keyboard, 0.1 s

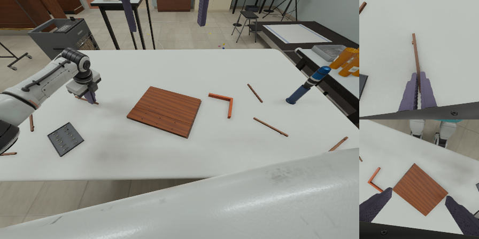R -23 81 298, 0 100 0, -98 0 -20, 128. L -458 456 440, -40 91 14, 34 1 94, 7. Base. Head -12 55. Camera 486, 0 82 57, 100 0 0

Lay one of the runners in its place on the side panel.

R> f2 w1 e1 L> d1 r10 x7
